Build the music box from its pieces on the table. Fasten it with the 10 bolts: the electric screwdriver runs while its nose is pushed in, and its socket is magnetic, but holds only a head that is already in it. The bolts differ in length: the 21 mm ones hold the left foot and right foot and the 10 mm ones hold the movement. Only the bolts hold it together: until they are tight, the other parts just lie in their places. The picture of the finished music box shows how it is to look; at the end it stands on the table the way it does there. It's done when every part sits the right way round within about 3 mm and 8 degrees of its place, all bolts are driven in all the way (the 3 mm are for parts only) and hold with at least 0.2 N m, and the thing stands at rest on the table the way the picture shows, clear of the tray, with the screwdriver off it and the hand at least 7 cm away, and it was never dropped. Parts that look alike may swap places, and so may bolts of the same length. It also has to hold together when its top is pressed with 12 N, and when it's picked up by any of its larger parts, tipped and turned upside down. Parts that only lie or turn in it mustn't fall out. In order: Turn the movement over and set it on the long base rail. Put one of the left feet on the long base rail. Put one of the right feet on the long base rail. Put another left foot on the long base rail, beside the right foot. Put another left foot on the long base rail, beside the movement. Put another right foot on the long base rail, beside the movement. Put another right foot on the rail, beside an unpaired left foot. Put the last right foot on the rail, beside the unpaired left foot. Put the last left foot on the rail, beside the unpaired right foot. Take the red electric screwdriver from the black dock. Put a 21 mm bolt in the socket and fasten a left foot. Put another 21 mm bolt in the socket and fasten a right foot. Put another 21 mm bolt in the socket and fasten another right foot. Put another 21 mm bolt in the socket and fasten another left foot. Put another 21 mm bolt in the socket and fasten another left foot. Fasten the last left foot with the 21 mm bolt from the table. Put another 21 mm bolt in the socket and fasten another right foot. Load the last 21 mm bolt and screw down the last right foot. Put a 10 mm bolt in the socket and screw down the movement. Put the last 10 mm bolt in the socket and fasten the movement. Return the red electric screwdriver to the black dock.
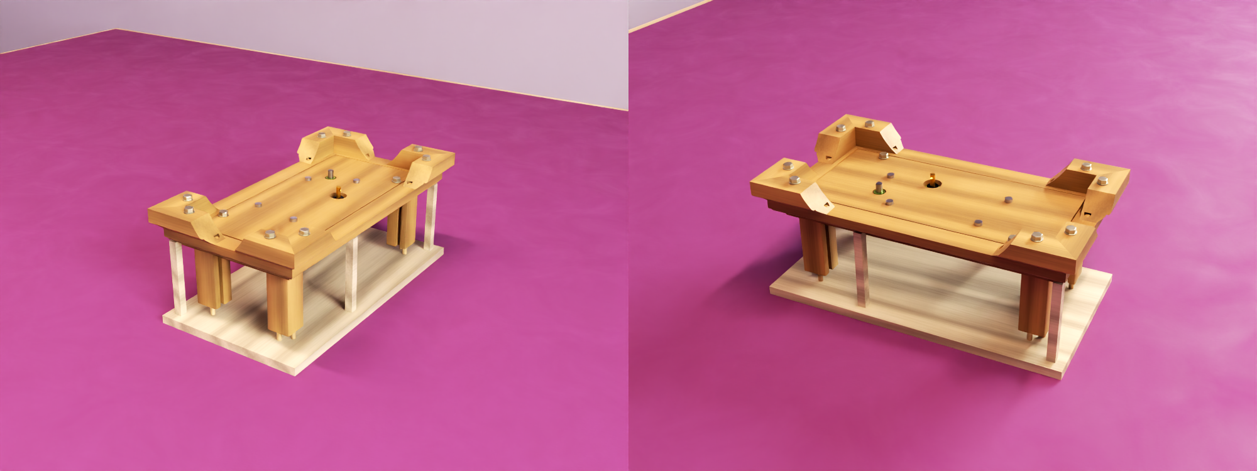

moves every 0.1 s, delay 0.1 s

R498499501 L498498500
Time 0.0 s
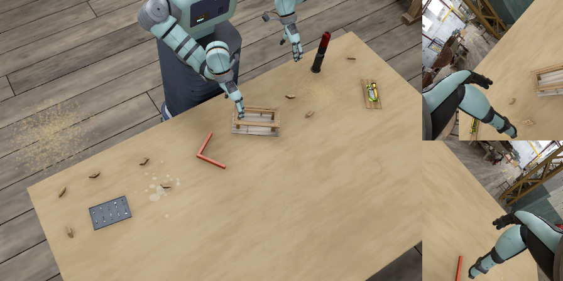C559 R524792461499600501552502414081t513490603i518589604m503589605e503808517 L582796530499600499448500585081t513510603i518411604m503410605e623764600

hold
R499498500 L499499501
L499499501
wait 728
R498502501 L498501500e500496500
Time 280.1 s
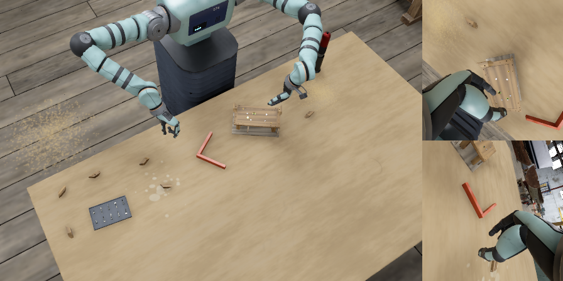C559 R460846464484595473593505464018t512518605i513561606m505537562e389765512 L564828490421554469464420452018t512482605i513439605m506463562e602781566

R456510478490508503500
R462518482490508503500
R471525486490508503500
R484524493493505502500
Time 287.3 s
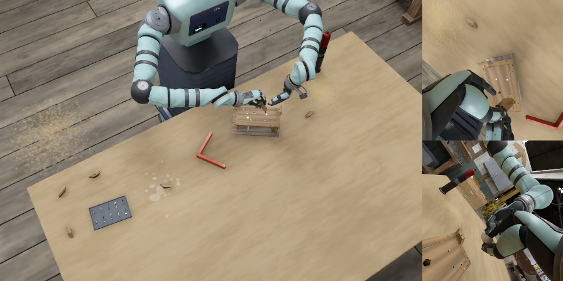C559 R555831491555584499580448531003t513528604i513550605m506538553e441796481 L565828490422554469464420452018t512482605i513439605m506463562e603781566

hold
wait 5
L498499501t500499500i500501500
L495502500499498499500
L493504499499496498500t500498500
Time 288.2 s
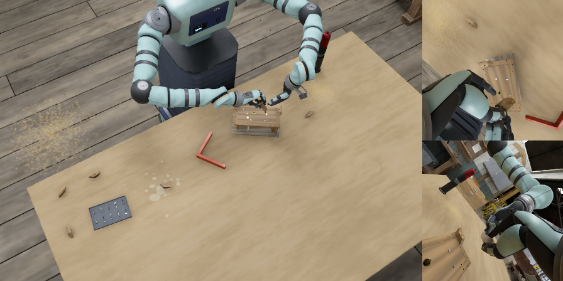C559 R555831491555584499580448530003t513528604i513550605m506538553e441796481 L564828490422554468464420452018t512482605i513439605m506463562e603781566

L492505498500497498500t500499500i500501500
L491505498500498498500
L492504498
L494503498
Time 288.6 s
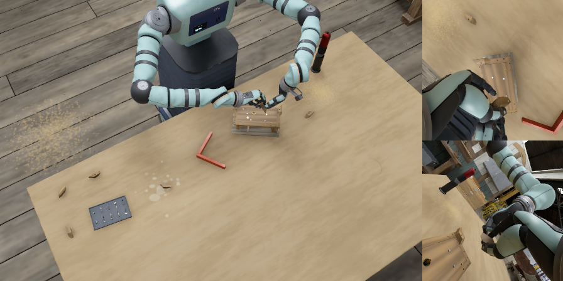C559 R555831490555584499580448530003t513528604i513550605m506538553e441796481 L561831489425556465464421451016t513481605i513440605m506463562e602782565

hold
L499499501
Lt500498500i500501500
Lt500493500i500507500
Li500508500
Lt500495499i500505499m500500499
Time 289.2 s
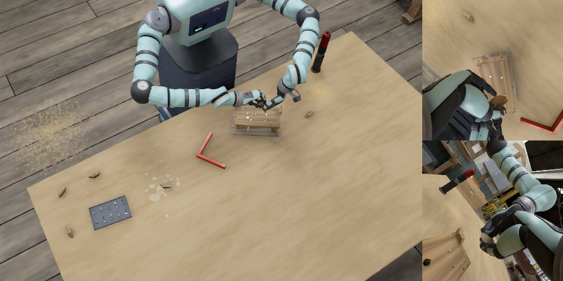C559 R555831491555584499580448530003t513528604i513550605m506538553e441796481 L559832488425556465464421451013t513478605i513442605m506463562e601783564

Lt501491498i501508498m500500497
Lt501489497i502510497
Lm500500497
Li501509497m500500497
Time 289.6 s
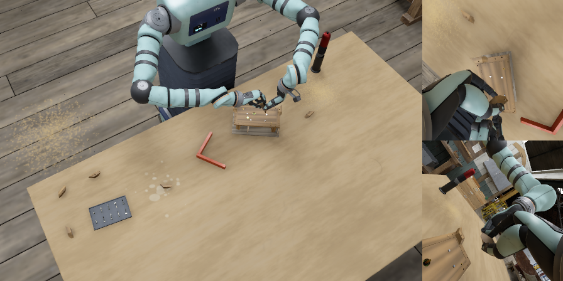C559 R555831490555584499580448530003t512528604i513550605m506538553e441796481 L559832488425556465464421451005t513473604i513448605m506463560e601783564

hold
Lm500500497
Lt501490497
Lm500500498
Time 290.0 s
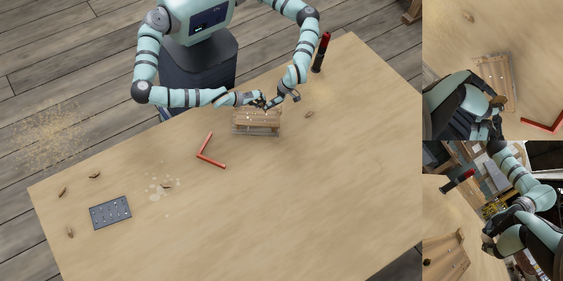C559 R555831491555584499580448530003t512528604i513550605m506538553e441796481 L559832488425556465464421451005t513473604i513448605m506463556e601783564

Lm500500498
Lm500500498
Lm500499498
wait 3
Rt502508497
hold
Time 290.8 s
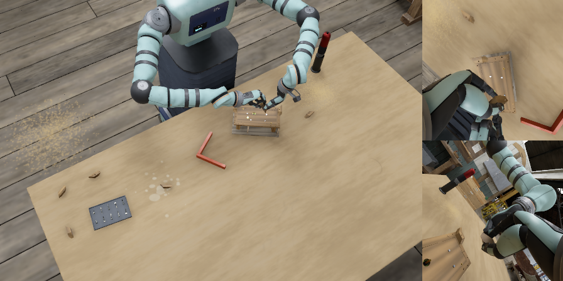C559 R555831491555584499580448530003t512528604i513550605m506538553e441796481 L559832488425556465464421451005t513473604i513448605m506462553e601783564

hold
hold
Rt501508498
hold
hold
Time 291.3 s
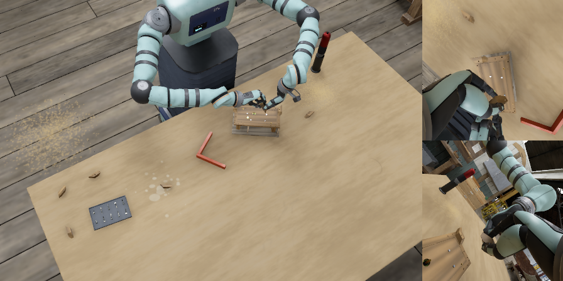C559 R555831491555584499580448530003t513529603i513550605m506538553e441796481 L559832488425556465464421451005t513473604i513448605m506462553e601783564

hold
hold
hold
hold
hold
Rt502508498
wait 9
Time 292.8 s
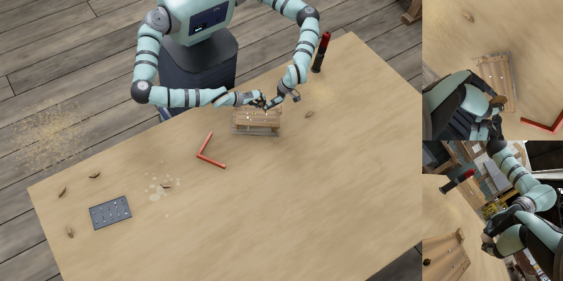C559 R555831490555584499580448530003t513528604i513550605m506538553e441796481 L559832488425556465464421451005t513473604i513448605m506462553e601783564

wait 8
Lt500490497
hold
hold
hold
hold
hold
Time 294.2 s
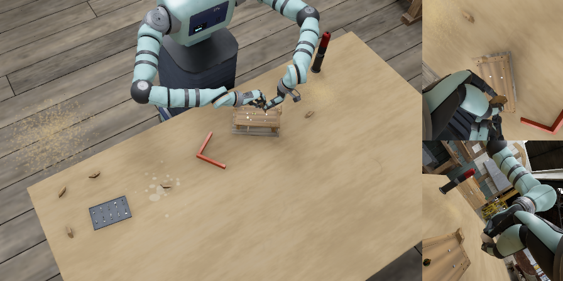C559 R555831491555584499580448530003t513528604i513550605m506538553e441796481 L559832488425556465464421451005t512473604i513448605m506462553e601783564

hold
Rt501508497
hold
hold
Lt501490497
Rt501508498
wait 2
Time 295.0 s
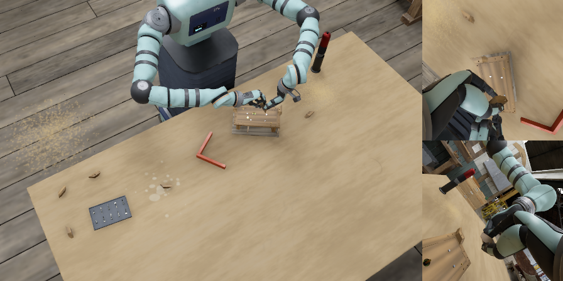C559 R555831491555584499580448530003t513529604i513550605m506538553e441796481 L559832488425556465464421451005t512473604i513448605m506462553e601783564

hold
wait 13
Lt502490497
hold
hold
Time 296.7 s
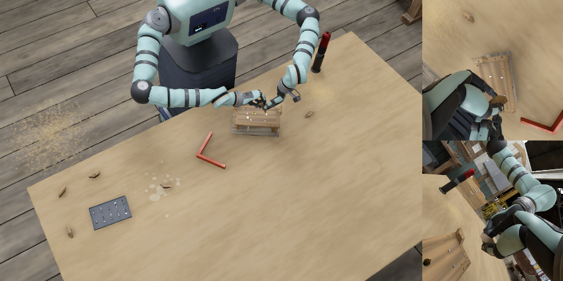C559 R555831491555584499580448530003t513528604i513550605m506538553e441796481 L559832488425556465464421451005t513473604i513448605m506462553e601783564

hold
hold
Lt501490497
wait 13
Rt501504499i501496499
Rt500499500i500501500
hold
Rt500498500i500501500
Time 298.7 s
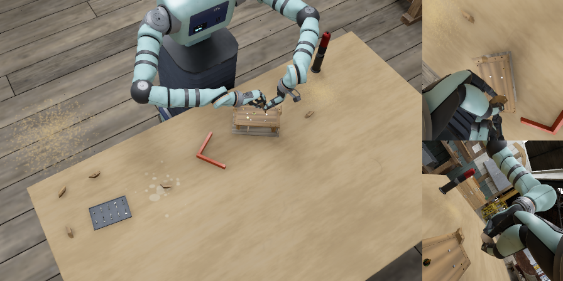C559 R555831491555584499580448530004t513528604i513551605m506538553e441796481 L559832488425556465464421451005t513473604i513448605m506462553e601783564

Rt500498500i500502500
Rt500497500i500503500
Rt500494500i499506500m500499504
Rm500500505 Lt500490497
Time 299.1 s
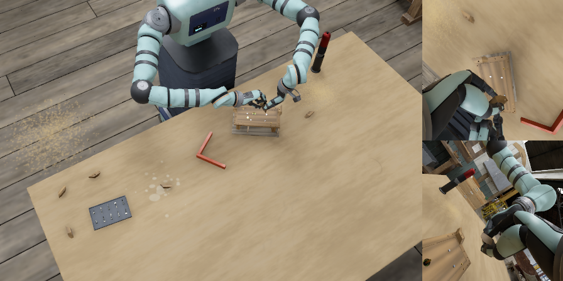C559 R555831491555584499580448530008t512525604i513553605m506538553e441796481 L559832488425556465464421451005t513473604i513448605m506462553e601783564

Rm500500505
Rm500501504
R497494502i500501500m500500502
R493487503m499500502
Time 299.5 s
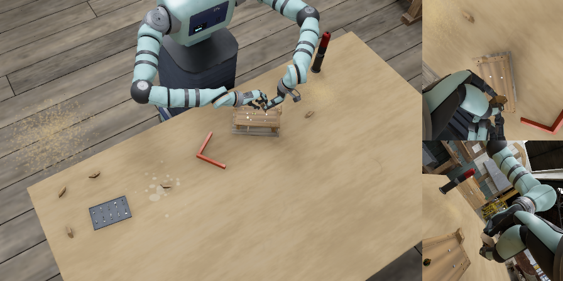C559 R555831490555584499580448530015t512520604i512558605m506538558e441796481 L559832488425556465464421451005t512473604i513448605m506462553e601783564

R487481502500501501500e490483500 L503495504501499499500
R483477500500502501500m500500502 L508491507502498498500
R478476492502506503500 L507489510504496496500t501491497
R474480479503510505500 L502492512508492492500
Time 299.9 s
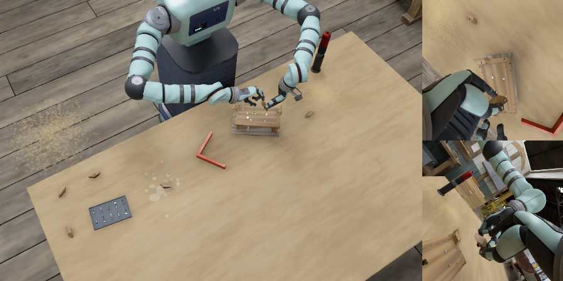C559 R550824490554584498581449529016t512520604i513559605m505538560e436788481 L561831489426557464464422449005t512473604i513448605m506462553e602781565

R472486469503512506500m500499501 L497495512510490490500
R473494463504512506500 L491497512511490490500
R475498460504511505500e485495505 L487499513511490490500
R476500459503511505500m500500501 L485501513511490490500
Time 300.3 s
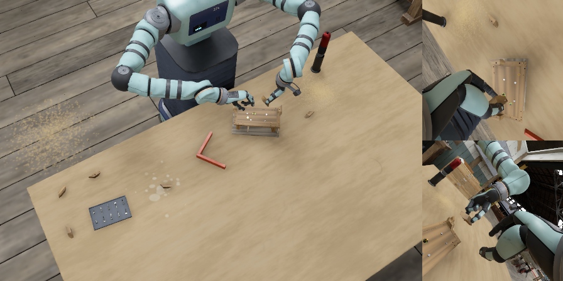C559 R537819477546588494588454512015t512520604i512559605m505537562e425780483 L561829494440571464462435434005t512473604i513448605m506462553e600776564

R476500460503510505500 L484502513511490490500
R477499463502509505500 L483504513511490490500
R480497469501507504500 L482505513511490490500
R485496478501505502500 L480507513511490490500
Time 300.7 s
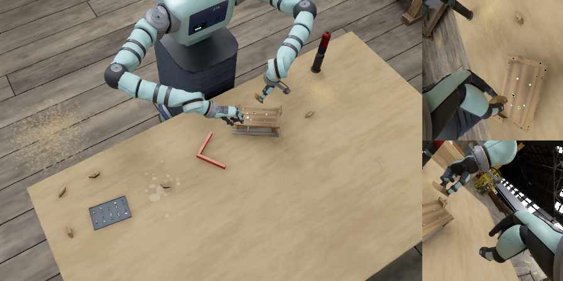C559 R526819459539592493592461496015t512520604i512559605m505537563e419779486 L554831499457585469465453419005t512473604i513448605m506462553e594772559

R492496488500503501500 L480508513511490490500t502490497
R497497496 L481509513511490491500
L482510512510491491500
R501498502 L482511511510491490500
